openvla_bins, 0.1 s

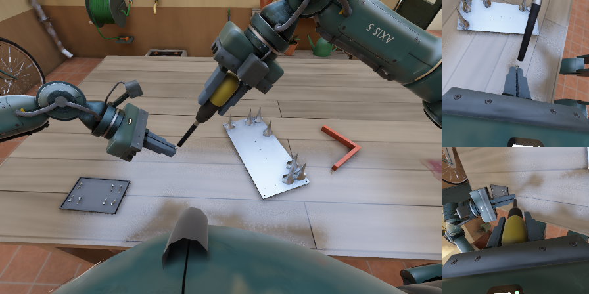R -14 -83 364, -60 59 55, 79 32 52, 35. L -119 7 448, 70 40 59, 13 74 -66, 2. Base. Camera 478, 0 -66 -75

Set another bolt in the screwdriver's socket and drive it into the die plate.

128 128 128 128 128 128 2 128 128 128 128 128 128 0 128 128 128
